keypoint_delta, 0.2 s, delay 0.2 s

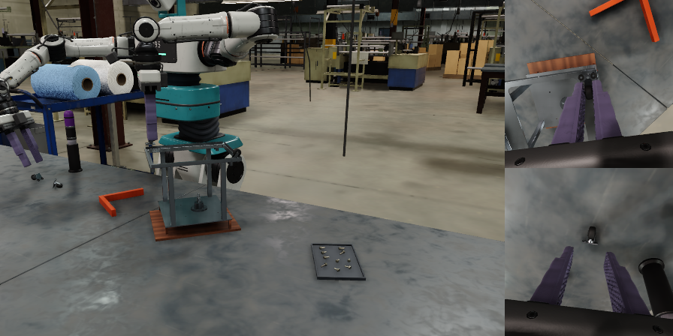R -740 390 1392, 38 92 -10, 27 0 96, 44. L -260 235 1091, 0 100 0, -29 0 96, 12. Base. Camera 459, 0 29 96, 100 0 0

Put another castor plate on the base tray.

R500503500501500500501500500 L500506500504500489497500511 B500500500
